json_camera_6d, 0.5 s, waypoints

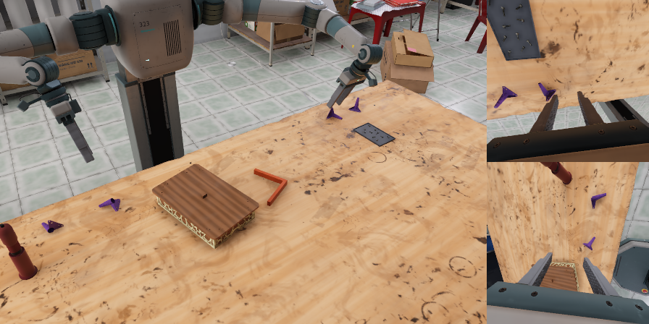R -457 -21 1144, 35 87 35, -40 -20 89, 78. L 380 -245 1620, -32 58 75, -76 30 -57, 48. Base. Camera 1684, 0 -79 -62
{"right": {"position": [-0.457, -0.021, 1.144], "rotation": [-0.848, 0.454, -0.276, -0.399, -0.202, 0.894], "gripper": 0.078}, "left": {"position": [0.380, -0.245, 1.620], "rotation": [0.558, 0.754, -0.345, -0.764, 0.304, -0.570], "gripper": 0.048}, "base": [0.000, 0.000, 0.000]}

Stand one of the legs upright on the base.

{"right": {"position": [-0.532, 0.035, 1.153], "rotation": [-0.904, 0.403, 0.143, 0.016, -0.303, 0.953], "gripper": 0.067}, "left": {"position": [0.424, -0.256, 1.694], "rotation": [0.709, 0.693, -0.128, -0.596, 0.492, -0.635], "gripper": 0.053}, "base": [0.000, 0.000, 0.000]}
